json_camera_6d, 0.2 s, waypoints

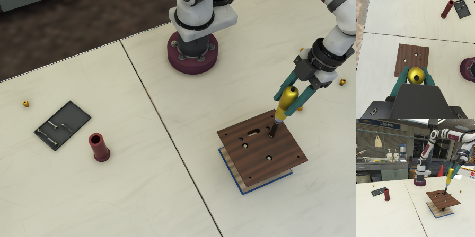R 246 -35 865, -34 60 73, -43 -78 45, 35. Camera 1005, 0 -49 -87
{"arm": {"position": [0.246, -0.035, 0.865], "rotation": [-0.837, 0.165, -0.521, -0.432, -0.784, 0.446], "gripper": 0.035}}

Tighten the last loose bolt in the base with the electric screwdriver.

{"arm": {"position": [0.245, -0.033, 0.868], "rotation": [-0.837, 0.165, -0.522, -0.433, -0.783, 0.446], "gripper": 0.000}}
